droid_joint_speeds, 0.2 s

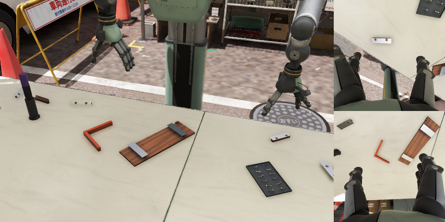R joints 113 21 -107 86 -83 22 63, 576 -115 320, 0 0 -100, 0 100 0, 126, tips 0 -75 145, 23 74 147, 0 74 147, -23 74 147. L joints 109 78 -122 97 -76 3 -126, 443 518 158, 0 -2 -100, 59 -81 1, 126, tips 0 76 145, 23 -103 129, 0 -74 147, -23 -103 129. Torso joints 766. Base. Camera 1524 389 808, -80 -24 -56, -30 96 1

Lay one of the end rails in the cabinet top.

[0.00, 0.00, 0.00, -0.01, 0.00, 0.00, -0.01, 0.00, 0.000, 0.000, 0.000, 0.000, 0.000, 0.000, 0.000, 0.000, 0.000, 0.000, 0.000, 0.000, -0.08, 0.16, -0.05, 0.01, 0.04, -0.14, 0.06, 0.00, 0.000, 0.000, 0.000, 0.000, 0.000, 0.000, 0.000, 0.000, 0.000, 0.000, 0.000, 0.000, -0.001, 0.000, 0.000, 0.00]
